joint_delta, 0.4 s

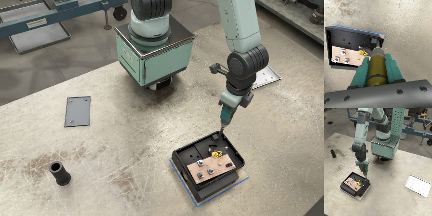R joints 8 29 9 114 2 35 -17, 440 -16 221, 3 9 -100, -26 96 8, 33. Camera 662 -489 829, -46 40 -80, 57 82 8

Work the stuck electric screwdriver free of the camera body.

R498502499496499506502467
